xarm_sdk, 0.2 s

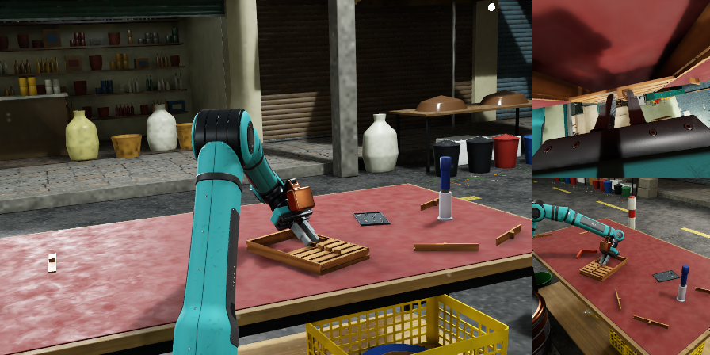R 509 -559 47, -81 -11 -57, 14 -99 0, 21. Base. Camera -815 353 532, 85 -50 -19, -51 -86 -5
arm.set_servo_cartesian([509.1, -559.2, 47.0, -179.9, 55.0, 7.9])
arm.set_gripper_position(159)
base.move(0.0, 0.0, 0.0)

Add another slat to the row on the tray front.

arm.set_servo_cartesian([509.2, -558.7, 50.3, -180.1, 54.9, 7.8])
base.move(0.0, 0.1, 0.0)
